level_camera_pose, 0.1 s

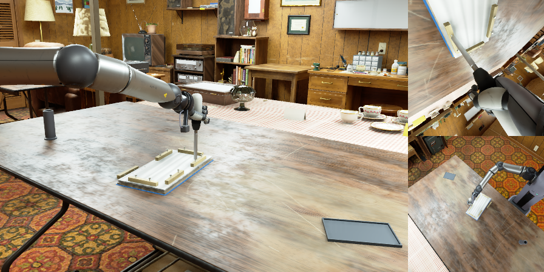R 28 272 1173, 91 21 35, -41 38 83, 0, tips 30 55 86, 17 30 60, 5 28 62, -8 28 60. Base. Camera 438, 0 27 96, 100 -1 0
R507568543591521535459538583000t500500500i500500500m500500500r500500500 B500500500

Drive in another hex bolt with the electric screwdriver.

R507569543591521535460538583000t498505497i501507485m501507479r501506478
